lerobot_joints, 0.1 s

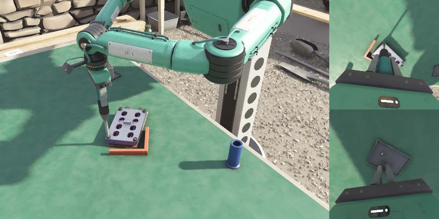R joints 34 64 -56 115 -117 83 -96, 458 -355 792, 0 0 -100, 62 78 0, 12. L joints 83 24 -84 81 83 -91 -133, 665 93 958, -1 0 -100, -16 -99 0, 34. Torso joints 646. Base. Camera 975 886 1527, -46 -66 -59, -82 57 0
{"right_j1.pos": 34.2, "right_j2.pos": 64.3, "right_j3.pos": -55.9, "right_j4.pos": 115.4, "right_j5.pos": -117.5, "right_j6.pos": 83.0, "right_j7.pos": -95.9, "right_grip.pos": 11, "left_j1.pos": 82.8, "left_j2.pos": 23.7, "left_j3.pos": -84.3, "left_j4.pos": 80.9, "left_j5.pos": 82.8, "left_j6.pos": -91.5, "left_j7.pos": -132.8, "left_grip.pos": 31, "t1.pos": 645.6, "forward.pos": 0.0, "left.pos": 0.0, "turn_left.pos": 0.0}

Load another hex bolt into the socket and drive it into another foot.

{"right_j1.pos": 34.1, "right_j2.pos": 64.3, "right_j3.pos": -55.9, "right_j4.pos": 115.4, "right_j5.pos": -117.5, "right_j6.pos": 83.0, "right_j7.pos": -95.9, "right_grip.pos": 11, "left_j1.pos": 82.9, "left_j2.pos": 23.6, "left_j3.pos": -84.4, "left_j4.pos": 80.9, "left_j5.pos": 82.7, "left_j6.pos": -91.7, "left_j7.pos": -132.8, "left_grip.pos": 22, "t1.pos": 645.7, "forward.pos": 0.1, "left.pos": -0.1, "turn_left.pos": 0.0}
